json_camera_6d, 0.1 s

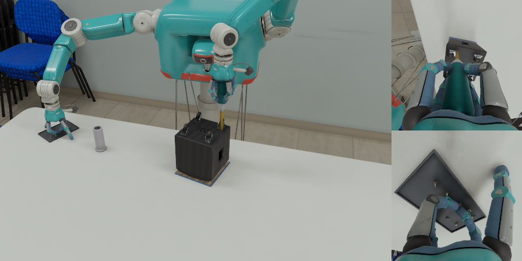R -598 9 1688, 1 84 55, -56 46 -69, 0, tips 0 -5 111, 83 0 118, 0 5 111, -84 0 118. L 91 -115 1319, 1 84 54, 44 48 -75, 26, tips 0 20 122, 20 0 122, 0 -20 122, -21 0 122. Base. Camera 1693, -1 -84 -55
{"right": {"position": [-0.598, 0.009, 1.688], "rotation": [0.826, 0.303, -0.476, -0.564, 0.455, -0.689], "gripper": 0.000, "thumb": [0.000, -0.005, 0.111], "index": [0.083, 0.000, 0.118], "middle": [0.000, 0.005, 0.111], "ring": [-0.084, 0.000, 0.118]}, "left": {"position": [0.091, -0.115, 1.319], "rotation": [0.896, -0.250, 0.368, 0.445, 0.483, -0.754], "gripper": 0.026, "thumb": [0.000, 0.020, 0.122], "index": [0.020, 0.000, 0.122], "middle": [0.000, -0.020, 0.122], "ring": [-0.021, 0.000, 0.122]}, "base": [0.000, 0.000, 0.000]}

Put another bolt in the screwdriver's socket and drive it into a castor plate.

{"right": {"position": [-0.599, 0.008, 1.686], "rotation": [0.826, 0.303, -0.476, -0.564, 0.455, -0.689], "gripper": 0.000, "thumb": [0.000, 0.002, 0.105], "index": [0.080, 0.000, 0.120], "middle": [0.000, -0.006, 0.102], "ring": [-0.085, 0.000, 0.117]}, "left": {"position": [0.091, -0.112, 1.322], "rotation": [0.896, -0.254, 0.364, 0.444, 0.485, -0.754], "gripper": 0.011, "thumb": [0.000, -0.010, 0.102], "index": [-0.022, 0.005, 0.085], "middle": [0.001, 0.018, 0.092], "ring": [0.020, 0.005, 0.087]}, "base": [0.000, 0.000, 0.000]}
